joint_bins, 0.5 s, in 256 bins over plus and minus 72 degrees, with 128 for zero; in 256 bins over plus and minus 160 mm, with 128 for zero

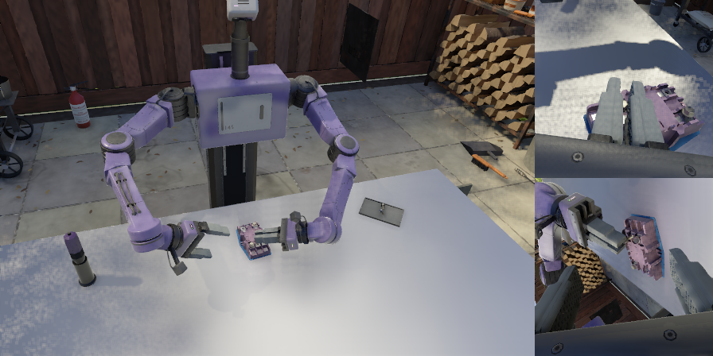R joints 87 45 85 60 0 -100 -145, 590 -203 140, -16 82 -54, -3 -55 -83, 86. L joints 69 17 96 53 127 86 -124, 537 -58 68, -36 -89 -26, -93 38 0, 10. Torso joints 651. Base. Camera 1320 -309 958, -74 25 -62, 29 96 4

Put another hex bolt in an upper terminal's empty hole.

128 128 128 128 128 128 128 233 127 128 128 127 128 128 127 0 128 128 128 128
